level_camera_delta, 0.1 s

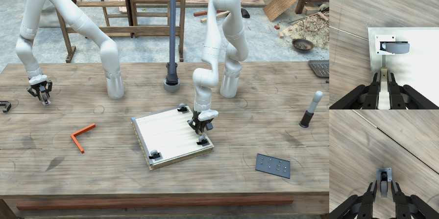R -678 1005 1175, 0 100 0, -82 0 -57, 32. L 167 986 903, 1 100 0, -94 1 -35, 12. Camera 1812, 0 69 73, 100 0 0

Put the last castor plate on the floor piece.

R500502500500500500500 L500501501500500500488
